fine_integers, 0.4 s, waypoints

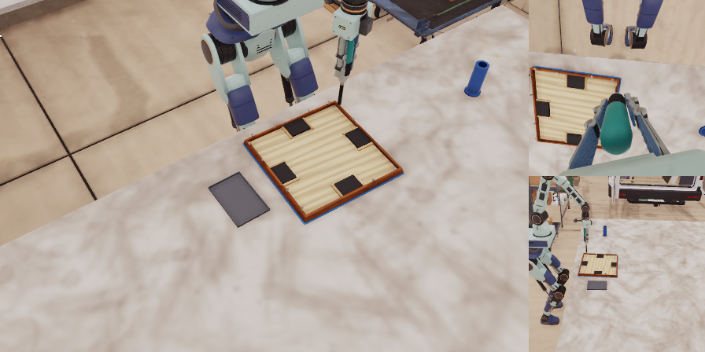R 389 6 167, -1 -1 -100, -34 94 0, 35. Base. Camera 1214 -796 1099, -53 34 -78, 56 83 -1
38882,589,16682,5342,-30833,70,3489,0,0,0

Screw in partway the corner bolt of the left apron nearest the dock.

38758,794,16683,5342,-30841,63,18,1,-14,-1
